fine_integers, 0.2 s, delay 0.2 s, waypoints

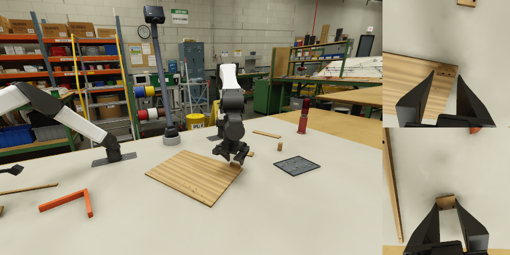R 277 -634 783, -1 0 -100, 97 24 -1, 38. L 381 157 799, 1 0 -100, 86 51 1, 53. Camera 891 -222 1161, -88 34 -33, 38 93 -5
27691,-63390,78267,-19341,-24647,66,3842,38137,15653,79909,15469,27249,60,5336

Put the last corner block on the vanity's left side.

31415,-59511,80267,-15808,-27096,97,2876,39263,18429,82909,13149,28101,89,3836
